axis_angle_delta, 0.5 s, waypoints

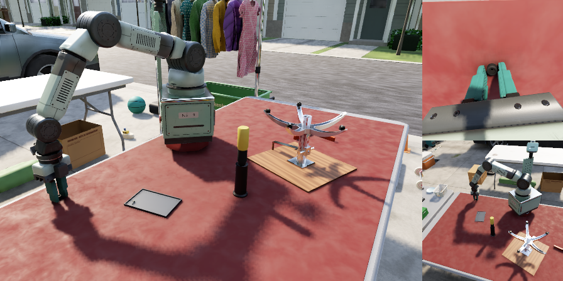R -442 -370 15, 0 0 -100, 58 81 0, 23. Camera -134 -1239 548, 18 90 -40, 98 -19 1

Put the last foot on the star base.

position: 0.0 0.0 0.2; gripper: 1.4
